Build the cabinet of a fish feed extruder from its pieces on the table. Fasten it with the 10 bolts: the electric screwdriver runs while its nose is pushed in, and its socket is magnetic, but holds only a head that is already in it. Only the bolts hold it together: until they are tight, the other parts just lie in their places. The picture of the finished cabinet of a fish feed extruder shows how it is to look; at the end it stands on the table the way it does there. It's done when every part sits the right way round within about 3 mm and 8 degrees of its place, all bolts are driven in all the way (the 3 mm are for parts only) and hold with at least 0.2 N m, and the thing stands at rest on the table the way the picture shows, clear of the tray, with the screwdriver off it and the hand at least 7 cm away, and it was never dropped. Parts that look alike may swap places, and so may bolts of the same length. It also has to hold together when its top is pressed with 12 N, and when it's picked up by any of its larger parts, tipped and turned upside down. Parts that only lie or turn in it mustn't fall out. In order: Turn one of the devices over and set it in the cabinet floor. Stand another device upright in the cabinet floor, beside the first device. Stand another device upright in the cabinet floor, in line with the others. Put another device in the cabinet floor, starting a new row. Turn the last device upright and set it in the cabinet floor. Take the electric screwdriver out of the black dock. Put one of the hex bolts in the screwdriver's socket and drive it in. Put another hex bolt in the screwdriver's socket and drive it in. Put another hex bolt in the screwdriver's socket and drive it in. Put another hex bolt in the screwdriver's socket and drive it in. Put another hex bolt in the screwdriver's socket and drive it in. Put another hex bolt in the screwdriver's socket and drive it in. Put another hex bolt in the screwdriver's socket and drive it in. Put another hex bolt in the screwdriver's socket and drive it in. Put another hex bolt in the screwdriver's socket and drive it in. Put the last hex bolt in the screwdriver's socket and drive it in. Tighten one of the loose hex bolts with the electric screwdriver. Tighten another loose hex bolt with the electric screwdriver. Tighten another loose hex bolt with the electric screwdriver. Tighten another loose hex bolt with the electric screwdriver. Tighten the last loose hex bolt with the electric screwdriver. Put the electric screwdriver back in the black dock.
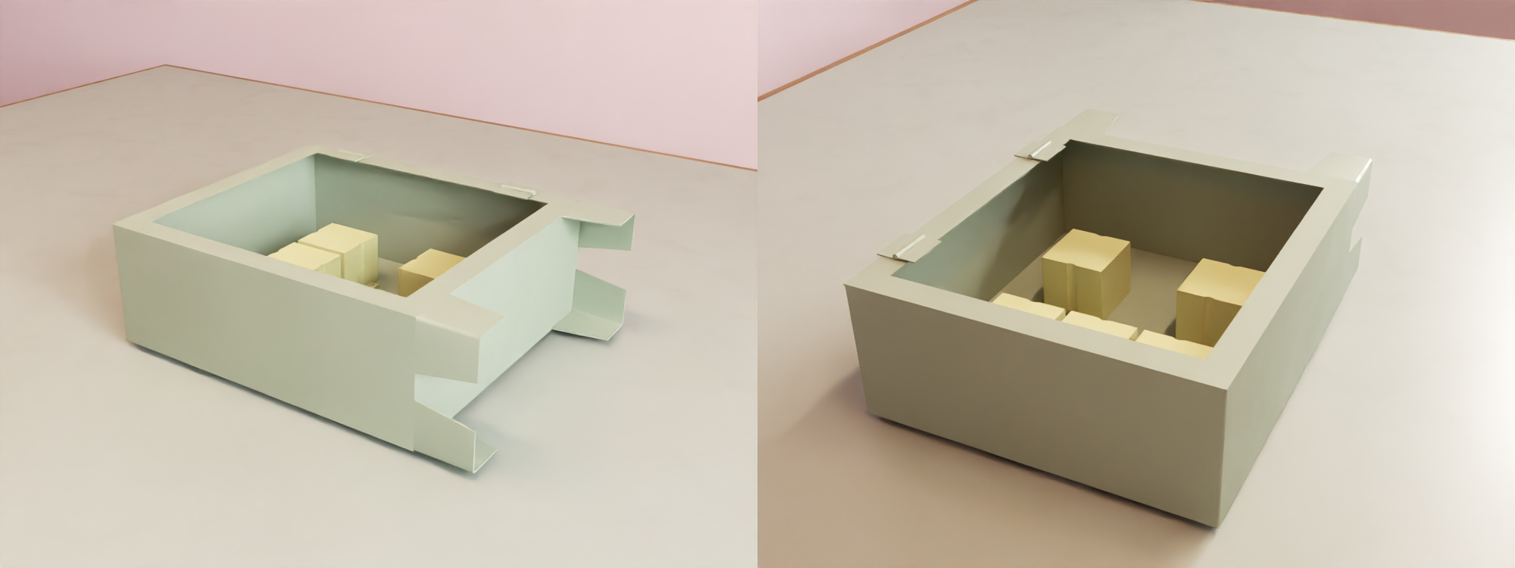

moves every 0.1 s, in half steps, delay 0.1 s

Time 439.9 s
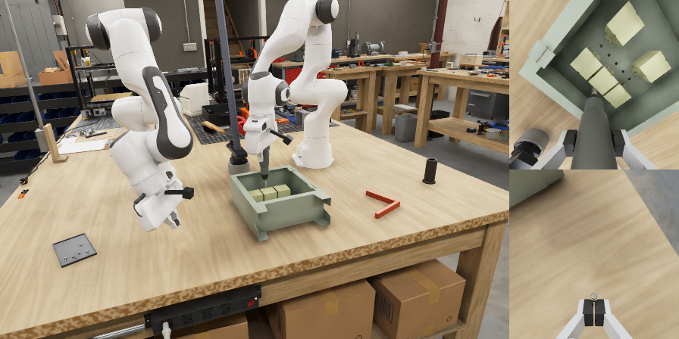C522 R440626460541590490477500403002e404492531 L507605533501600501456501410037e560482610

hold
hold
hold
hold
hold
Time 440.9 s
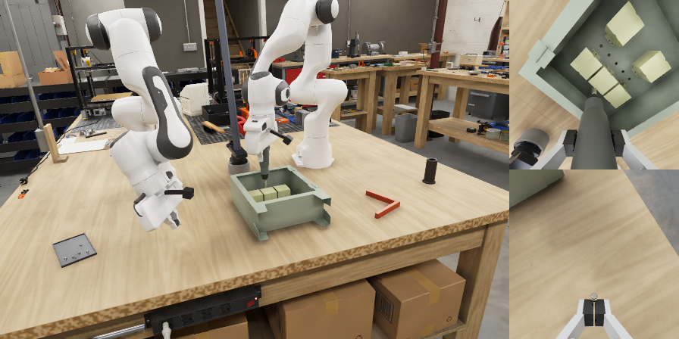C522 R440626460541590490477500403002e404492531 L507605533501600501456501410037e560482610

hold
hold
hold
hold
hold
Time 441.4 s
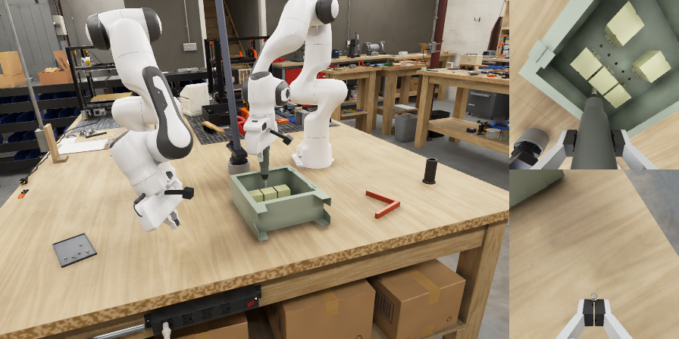C522 R440626460541590490477500403002e404492531 L507605533501600501456501410037e560482610

L500504500
L500496500
L501486502
L501470502
L500446500
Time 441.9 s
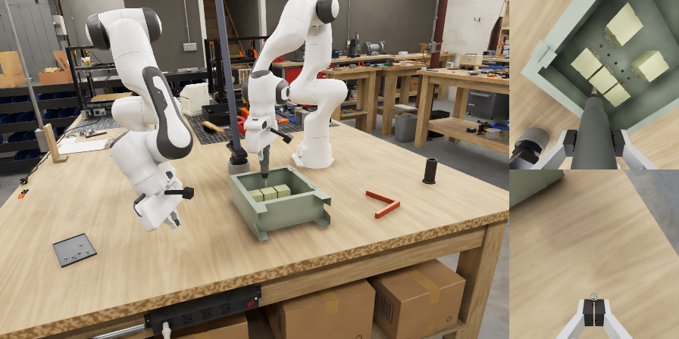C522 R440626460541590490477500403002e404492531 L507603534500600500456500410037e560482611

L496420501
L494404502
L497394503
L499398496501500502500
L490416467502500509500
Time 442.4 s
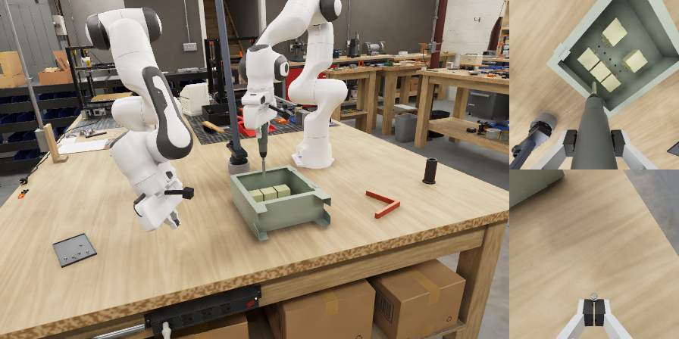C522 R440626460542590490477500403002e404492530 L506581534500600500456500410037e566481624

L481440435504500515500
L476476413507502520500
R500500500 L472500403506502526500
L471514401505500527500
L468514401503500529500
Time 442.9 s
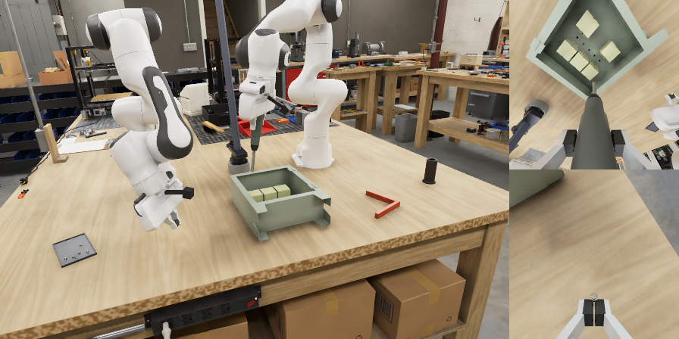C522 R440626460541590490477500403002e404491531 L501572515483598505455497411037e564482614

L468516401505502527500
L471518398505502527500
L470518400505500527500
L467518399503500529500
L465520401503500529500
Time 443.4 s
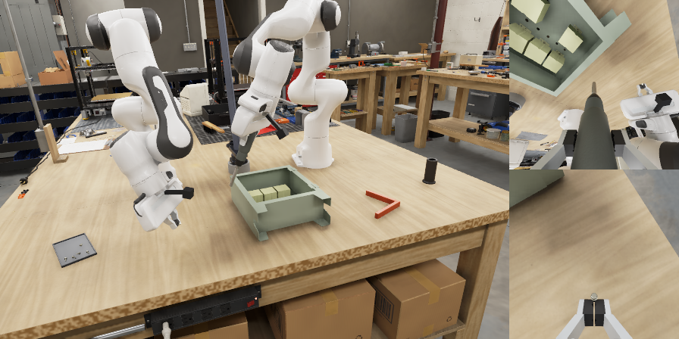C522 R440626460541590490477500403002e404491531 L492577489461591510455491411037e556488590

L467518399506500529500
L466516398506500529500e483570409
L466514398503500529500
L464520405502500527500
L467526418502498524500
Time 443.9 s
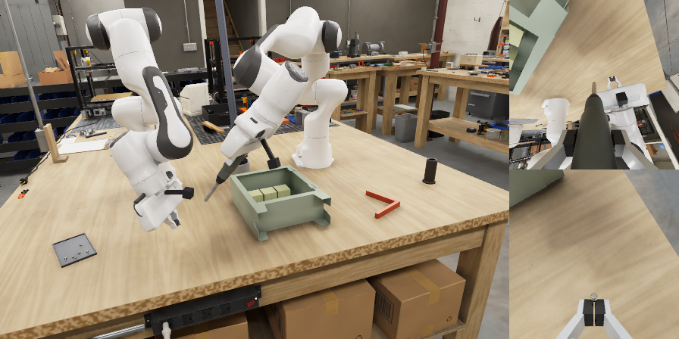C522 R440626460541591490477500403002e404491531 L483581462440579515457485411037e552505566

L465530443503498519500
L466526466502498512500
L473520486501500507500
L480514498
L490506501
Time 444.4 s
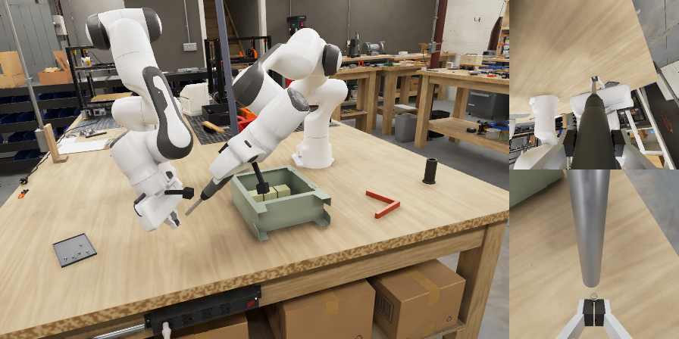C522 R440626460541591490477500403002e404491531 L475589452432571517459482411037e550523553

hold
hold
L502496499
hold
hold
hold
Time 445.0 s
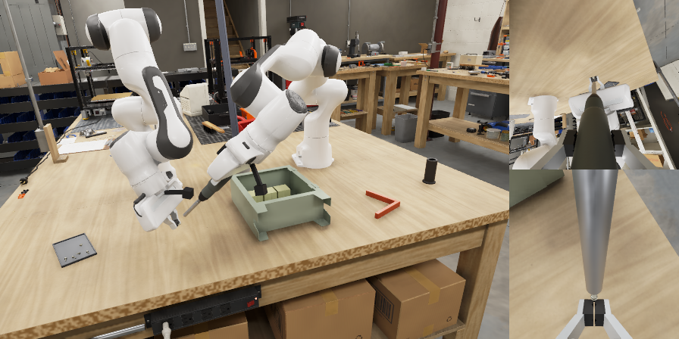C522 R440626460541590490477500403002e404491531 L474589451432571517459482411037e549523553

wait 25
L497502500
L494508502498502501500
L490518503494506502500
L487524503491508502500
L487524503494508502500
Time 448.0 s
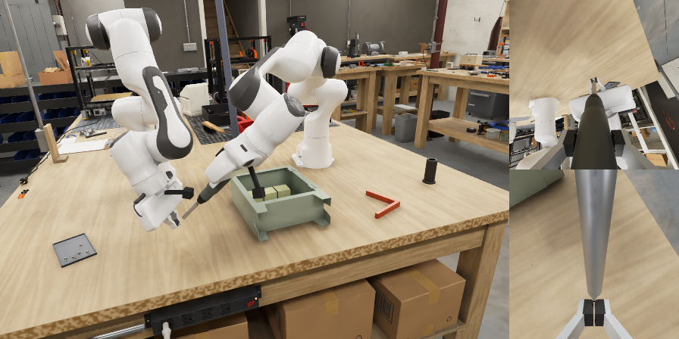C522 R440626460541590490477500403002e404491531 L473592452432571517457479412037e549524552

L488516505496506501500
R500498500 L493510501
L493504501498500501500
L497502500
L497498500
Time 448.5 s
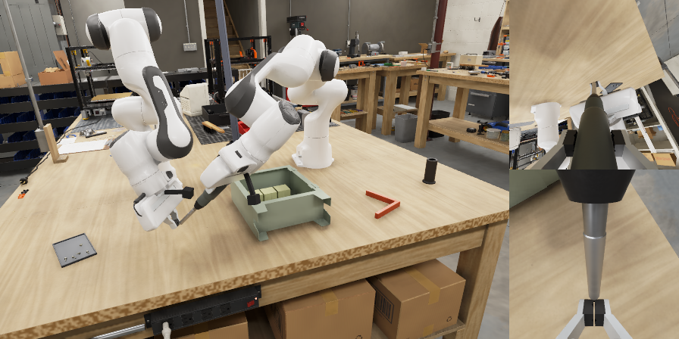C522 R440626460541591490477500403002e404491531 L470596452432571517454476415037e547526551

L499500498
L502502499
hold
L501502502
L497498503
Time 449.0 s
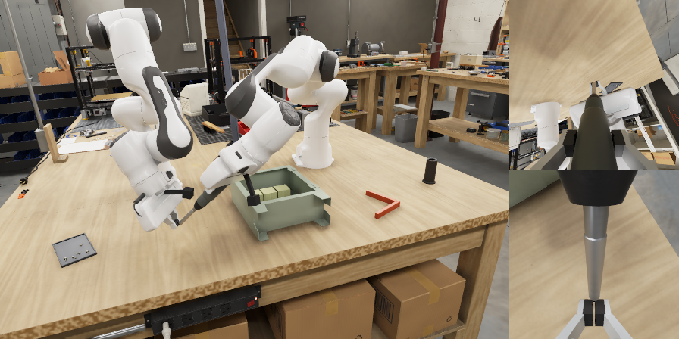C522 R440626460541591490477500403002e404491531 L470596452431571517454476415037e548527551

L496496501
L496498498
L497502497
L502504499
R501498502500500500500 L503504503
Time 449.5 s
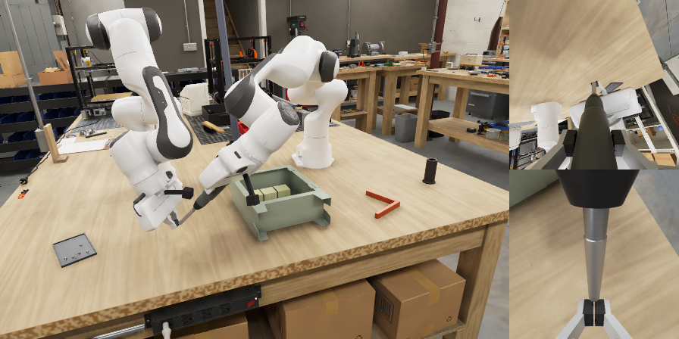C522 R439626460541591490477500403002e404491531 L470596452432571517454476415037e547527551

L500500506
R500498500 L495498504
L494498500
L495500497
L497502497507492499500
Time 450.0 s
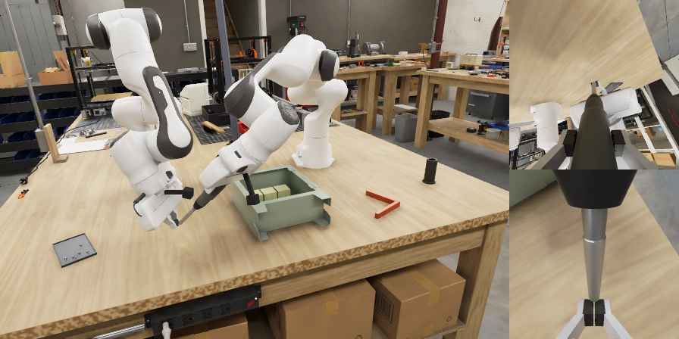C522 R439626460541591490477500403002e404491531 L470596453432571517454476415037e547526552

L498502501516482497500
L497502503520478496500
L497498500522478495500
L497500500522478495500
L497500500519478497500
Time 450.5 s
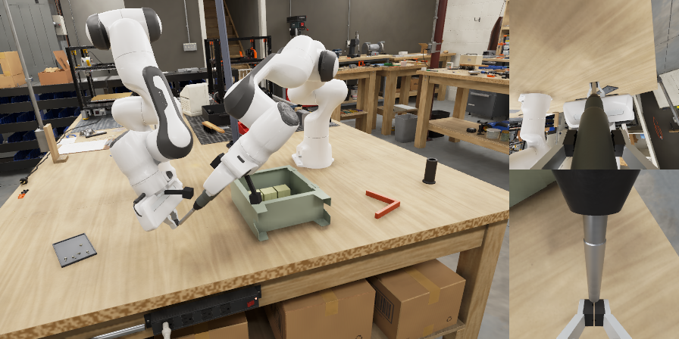C522 R439626460541591490477500403001e404491531 L470596453432571517468492406037e547527551

L499500498512486498500
L499500498
hold
hold
hold
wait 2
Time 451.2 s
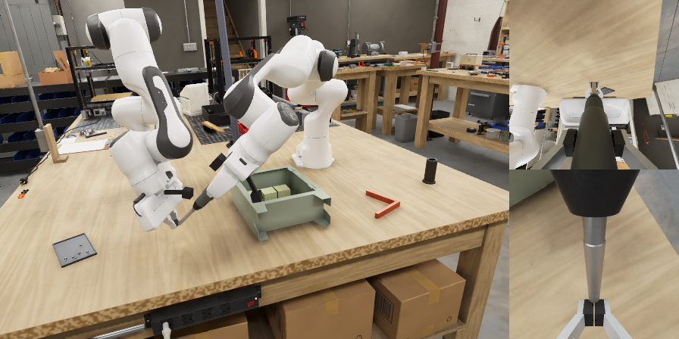C522 R439626460541591490477500403001e404491531 L470596453432571517476500403037e546527552

hold
hold
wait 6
R502500499500500500514
R503500500500500500507
R501500502
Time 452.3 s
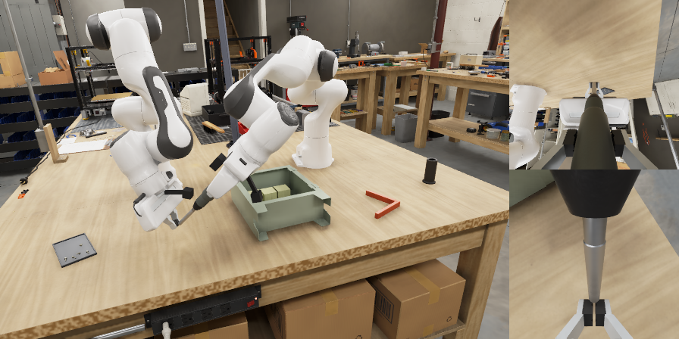C522 R440626460541591490477500403010e404491531 L470596452432571517476499403037e546527552

hold
hold
L506494498
L510490497
L520478499500498500500
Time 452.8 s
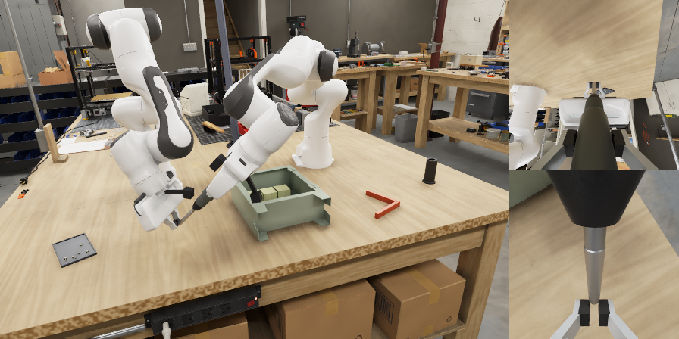C522 R440626460541591490477500403008e404491531 L470596453432571517476499403037e546527552

L529468507500498497500
L535458523499500493500
L536452543497502487500e505428546
R495500497501502502500 L538446557496502483500
R488500492504506502500 L542442564496502480500
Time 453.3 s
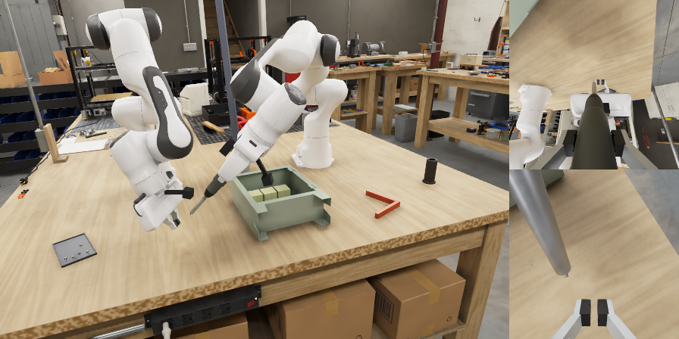C522 R439626460541591490477500403007e404491531 L478587459436575515476499403037e549516558

R476500484508512504500 L551446567496500477500
R462500474515518505500 L554450570495500475500
R448500463521524509500 L555456574495502475500
R431502453526532512500 L553460578496502477500
R414502455529538515500 L557464580495500475500
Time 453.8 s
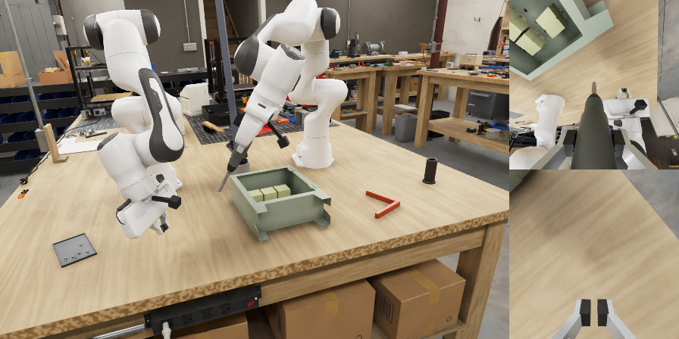C522 R430626453535594497461511408007e403492529 L491574477453588511476499403037e553496578

R405500465530542517500 L561470582496500474500
R399500480528542518500 L558478584496502474500
R396502492526542518500 L557484588496502474500
R389506502522540520500 L552488589495500473500
R384508512524540522500 L555490587495500473500
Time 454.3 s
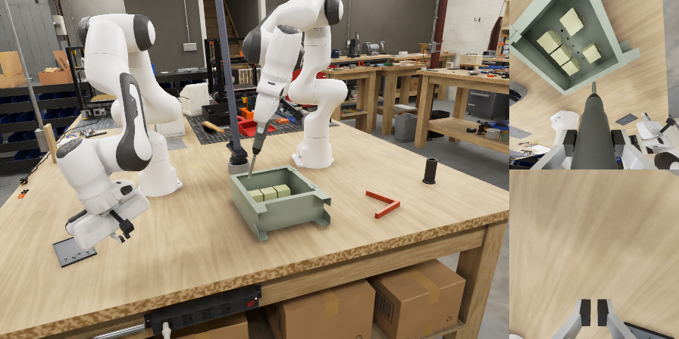C522 R404627447522597511428524435007e400495525 L507568499473596506476499403037e561484601

R386504523522540523500 L558496584495502473500
R391500535521538524500 L561504584495502473500
R402498549519538523500 L555520577496500477500
R413500561518538524500 L548536559497500481500
R424504568516536525500 L531550537498500486500
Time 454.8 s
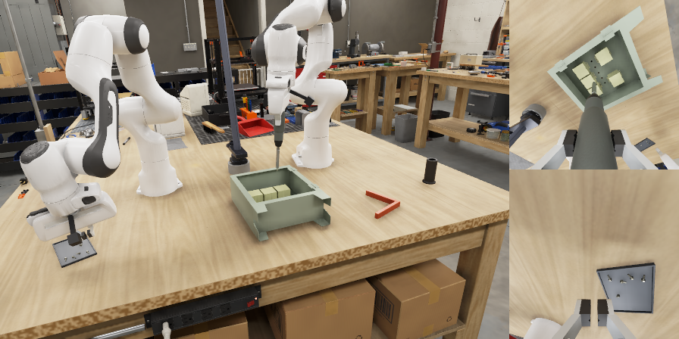C522 R375628456509596525406516471007e396495524 L521570520495600500476499403037e570481623

R432508568515532524500 L513562515
R447520558512524521500 L503562503
R465532543509516513500 L502556499
R485534523505508509500 L502540499
R494526508 L501528502
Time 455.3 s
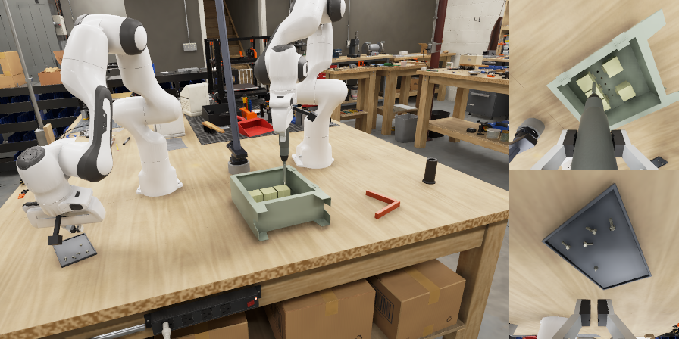C522 R361632470499594535400501495007e395495524 L524585523500600500476500403037e568481622

R503516500 L500512500
L500504500
hold
R500500500
hold
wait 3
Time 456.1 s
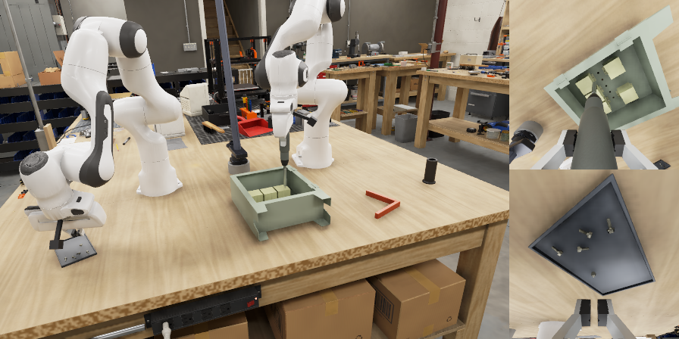C522 R361635471498594535400500495007e395497522 L525588524500600500476500403037e568481619

hold
hold
hold
hold
hold
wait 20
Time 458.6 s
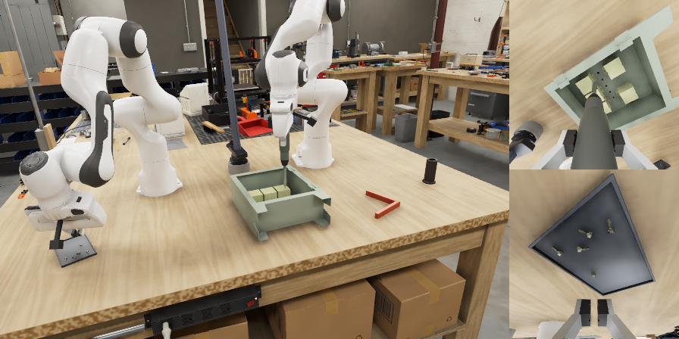C522 R361635471498594535400500495007e395497522 L525588524500600500476500403037e568481619

hold
hold
hold
hold
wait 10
L499506498
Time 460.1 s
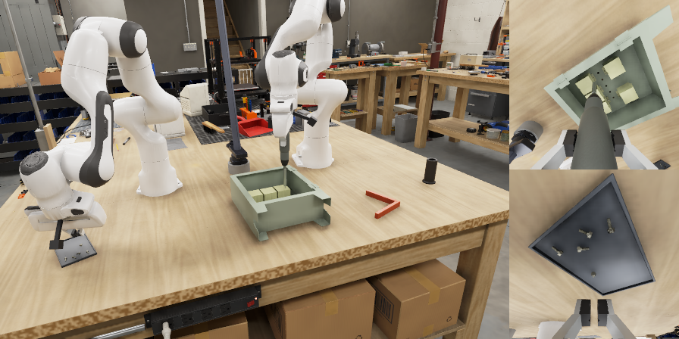C522 R361635471498594535400500495007e395497522 L525588524500600500476500403037e568481619

L499516496
R500508506 L500528497502500499500
R500518513 L499532498
R501528517 L498536504
R502530512 L500534506
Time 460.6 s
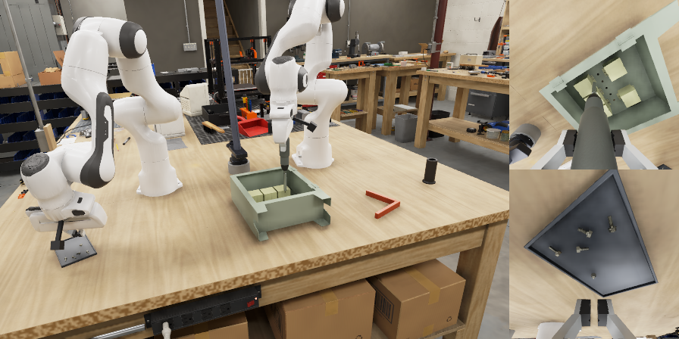C522 R361637472498594535400500495007e395498521 L524594523500600501476501403037e566481615

R500526506 L501528504
R500518503e507512486 L500520500
R500510500 L500512500
R502506499 L501508502
R499504498
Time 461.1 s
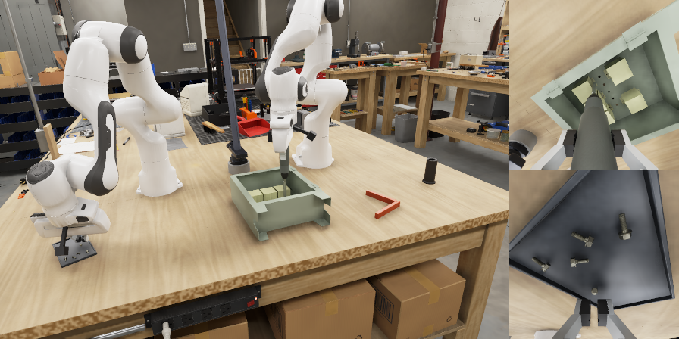C522 R361643474498594535400500495007e396501517 L524601524500600501476501403037e564482611

L498500501
R500502500 L499498498
R500502500 L499498496
L502500499
R501502502 L503500503
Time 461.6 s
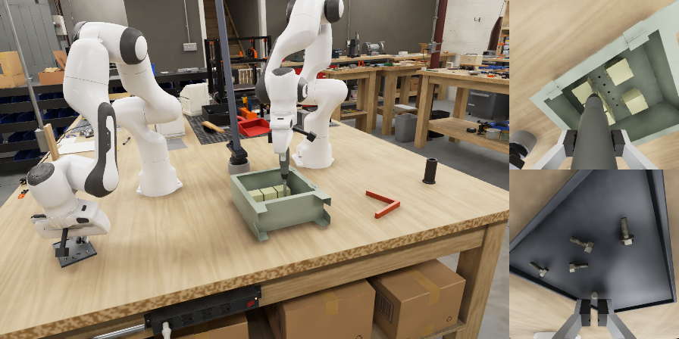C522 R361644473498594535400500495007e396501516 L524601524500600500476500403037e564482610

R501502502 L500500506
L495500504
R500502500 L496500501
R500502500500500500493 L500500497
L502502496
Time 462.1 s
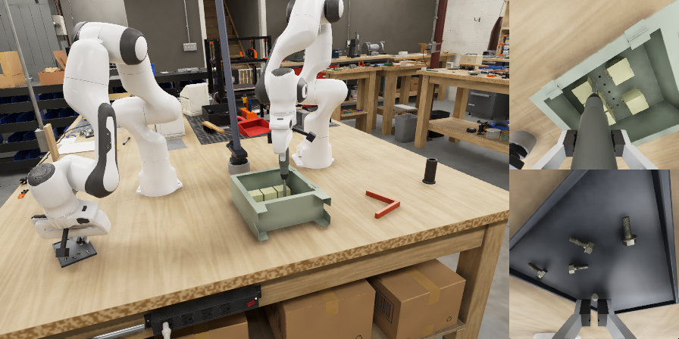C522 R361644474498594535400500495007e396501516 L524602524501600500476500403037e564482611

L500502497
hold
hold
L500498500
hold
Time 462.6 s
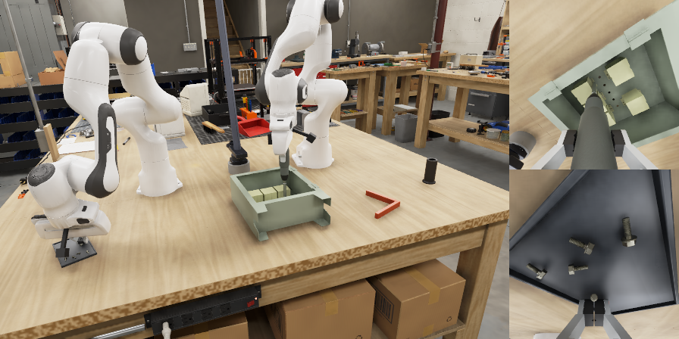C522 R361644474498594535400500495001e396501516 L524602524500600501476501403037e564482610

hold
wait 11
R500498500 L500500500
R500492500 L500502500
R502484499 L501506502
R502468496499500498500 L501506502
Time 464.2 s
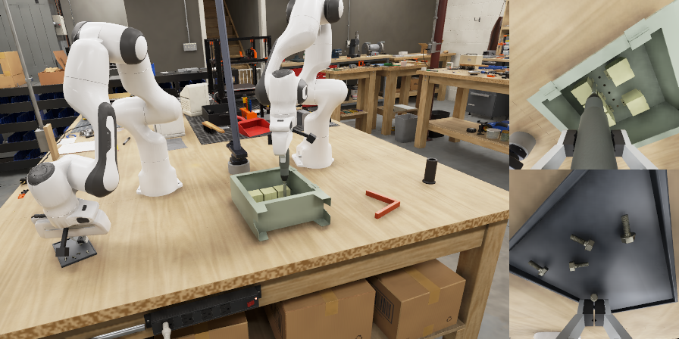C522 R361643474498594535400500495002e396501517 L524603524500600500476501403037e564482610

R507456489499496496500 L498508501
R525456471496486493500 L498508501
R547468450494478490500 L500508500
R560480431491470487500
R564488424489466483500 L500508500
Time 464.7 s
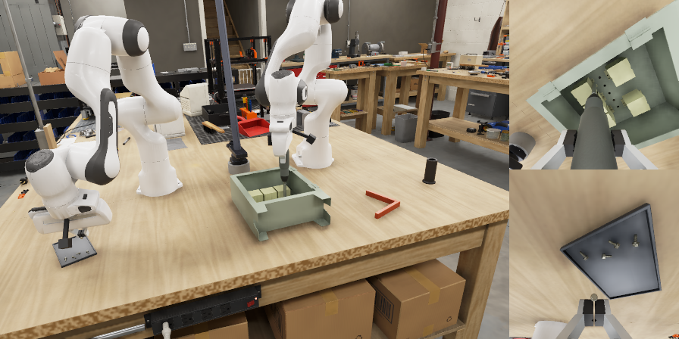C522 R368634466500595531402505483002e396496523 L524604524501600501476501403037e563482609

R575492428487464482500
R585490436486466483500
R589488448484464485500
R593486461484464485500
R594488472484462485500
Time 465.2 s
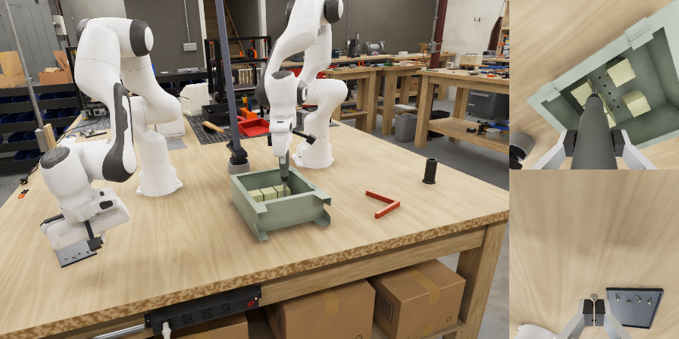C522 R389631449505598521414515451002e399497521 L524604524501600501476501403037e563482609

R596490484484462487500
R601492495482460489500 L501508502
R606490507481460487500
R606490520481458487500
R598490529481458490500
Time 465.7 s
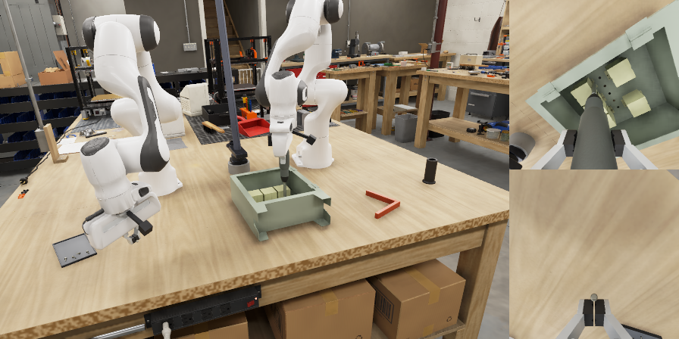C522 R416628447511599509440514421002e403495524 L524604524500600501476501403037e563482608

R585492541481460490500
R571492547482464491500
R558494543486470493500
R546494532489476496500 L500504500
R528496521493484498500 L500502500
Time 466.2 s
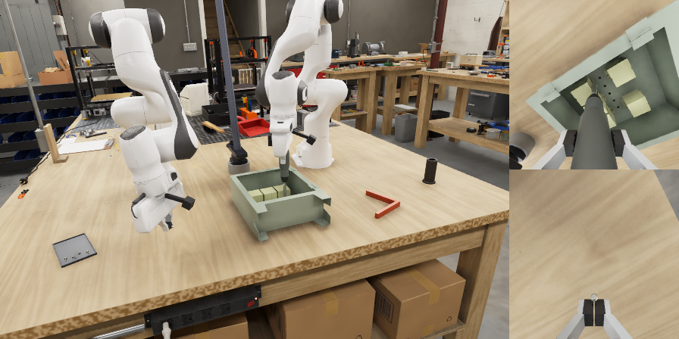C522 R436626458517598498471503404002e406491531 L524604524500600501476501403037e563482608

R516496513496490498500 L501498502
R508500506 L501498502
L500498500
hold
hold
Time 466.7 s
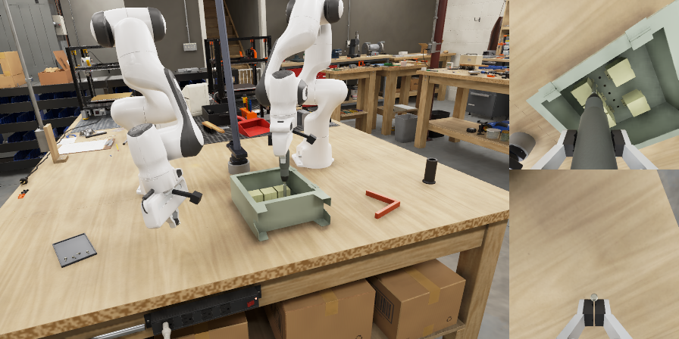C522 R439625460518598496477500403002e407490533 L524604524500600501476501403037e563482609

hold
hold
hold
hold
hold
